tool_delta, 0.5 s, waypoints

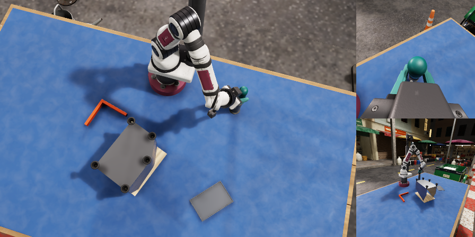R 237 1152 458, 53 76 37, 57 0 -82, 34. Camera 1307, -1 95 30, 100 1 0

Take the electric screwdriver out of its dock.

R538500457500500500490
